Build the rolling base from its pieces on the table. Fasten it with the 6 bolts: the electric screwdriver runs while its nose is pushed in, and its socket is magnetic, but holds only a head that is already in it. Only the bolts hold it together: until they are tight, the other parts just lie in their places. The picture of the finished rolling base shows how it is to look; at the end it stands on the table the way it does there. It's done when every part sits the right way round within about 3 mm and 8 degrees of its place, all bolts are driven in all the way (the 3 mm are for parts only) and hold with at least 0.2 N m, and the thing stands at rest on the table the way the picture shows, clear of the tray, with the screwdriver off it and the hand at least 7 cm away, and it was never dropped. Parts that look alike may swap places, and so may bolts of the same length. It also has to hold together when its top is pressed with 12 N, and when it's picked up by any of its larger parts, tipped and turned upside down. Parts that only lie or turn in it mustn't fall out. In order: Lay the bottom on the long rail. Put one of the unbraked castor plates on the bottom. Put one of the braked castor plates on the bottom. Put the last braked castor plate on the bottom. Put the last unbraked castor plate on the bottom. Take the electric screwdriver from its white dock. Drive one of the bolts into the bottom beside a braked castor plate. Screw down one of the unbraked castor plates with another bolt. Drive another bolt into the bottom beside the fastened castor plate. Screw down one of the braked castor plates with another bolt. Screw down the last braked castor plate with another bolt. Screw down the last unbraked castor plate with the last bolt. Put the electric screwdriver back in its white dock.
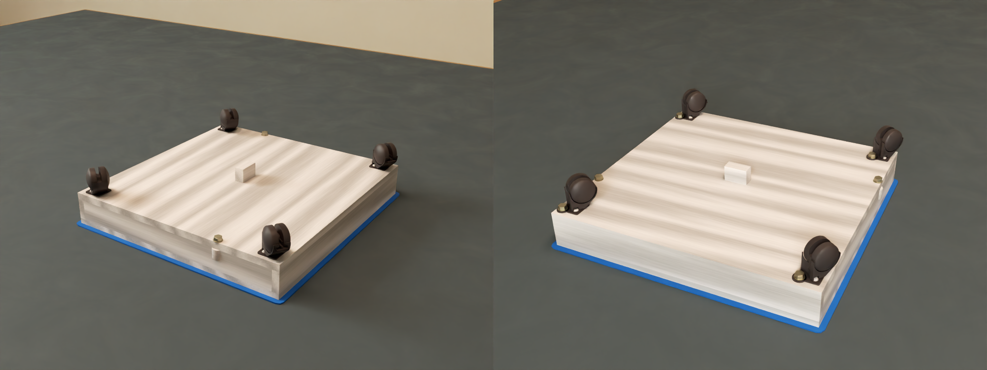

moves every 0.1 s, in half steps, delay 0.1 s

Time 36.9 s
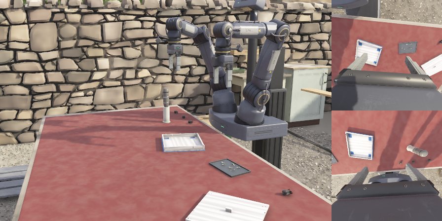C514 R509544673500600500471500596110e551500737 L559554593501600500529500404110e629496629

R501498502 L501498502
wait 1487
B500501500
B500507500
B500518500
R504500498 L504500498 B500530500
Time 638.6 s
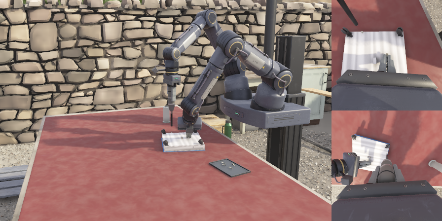C514 R504580642499600499461500592036e554479688 L525623622501580560600502496002e564509575

hold
hold
hold
hold
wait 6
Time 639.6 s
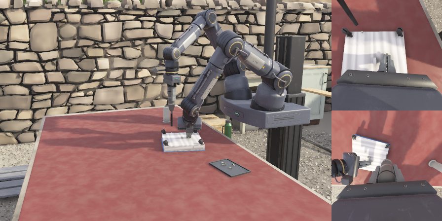C514 R504580642499600499461500592036e554479688 L525623622501580560600502496002e564509575

hold
hold
hold
hold
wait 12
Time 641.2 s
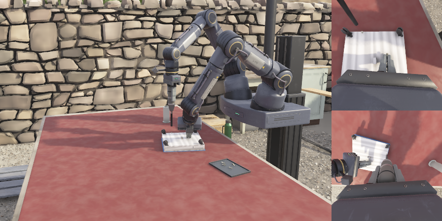C514 R504580642499600499461500592036e554479688 L525623622501580560600502496002e564509575

hold
hold
hold
hold
hold
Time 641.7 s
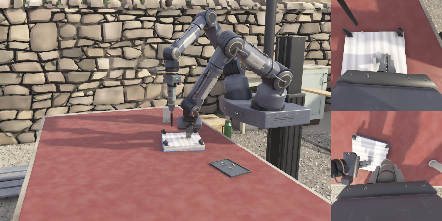C514 R504580642499600499461500592036e554479688 L525623622501580560600502496002e564509575

hold
hold
hold
hold
hold
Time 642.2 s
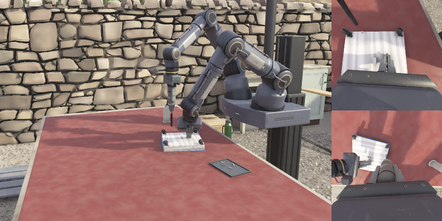C514 R504580642499600499461500592036e554479688 L525623622501580560600502496002e564509575

hold
hold
hold
hold
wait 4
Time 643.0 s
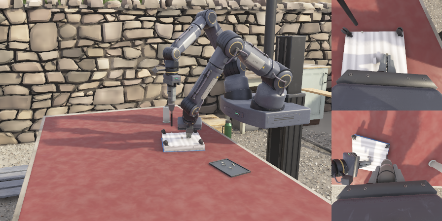C514 R504580642499600499461500592036e554479688 L525623622501580560600502496002e564509575

hold
hold
hold
hold
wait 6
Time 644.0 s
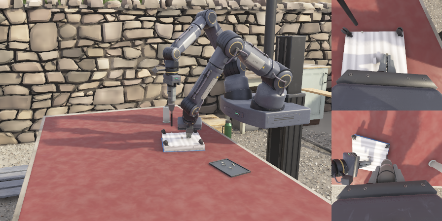C514 R504580642499600499461500592036e554479688 L525623622501580560600502496002e564509575

hold
hold
hold
hold
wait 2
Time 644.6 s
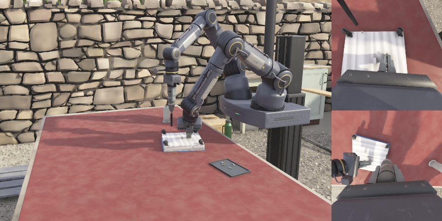C514 R504580642499600499461500592036e554479688 L525623622501580560600502496002e564509575

hold
hold
hold
hold
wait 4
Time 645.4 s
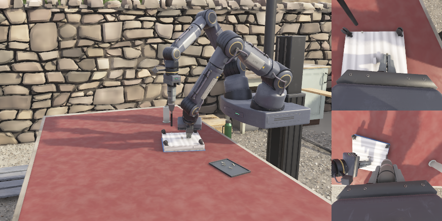C514 R504580642499600499461500592036e554479688 L525623622501580560600502496002e564509575

hold
hold
hold
hold
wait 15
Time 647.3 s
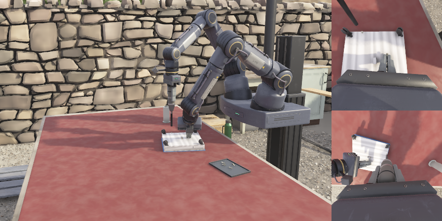C514 R504580642499600499461500592036e554479688 L525623622501580560600502496002e564509575

hold
hold
hold
hold
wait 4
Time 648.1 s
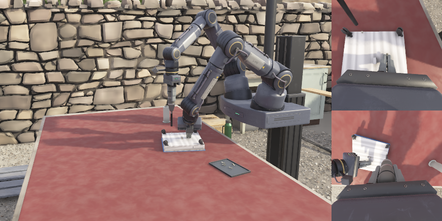C514 R504580642499600499461500592036e554479688 L525623622501580560600502496002e564509575

hold
hold
hold
hold
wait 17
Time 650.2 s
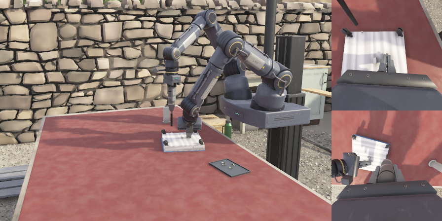C514 R504580642499600499461500592036e554479688 L525623622501580560600502496002e564509575

hold
hold
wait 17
R503496501 L502502499
R507482488493490499500 L502488499
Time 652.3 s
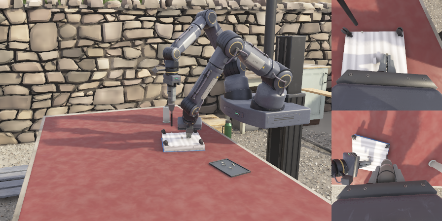C514 R504580642499600499461500592036e554479688 L525623622501580560600502496002e564509575

R516468473484480499500 L501470497500500500500
R521458464478474499500 L497452488509496500500
R523454459476472500500 L490446474518492500500
R522454457474472501500 L481448460525490502500e533510447
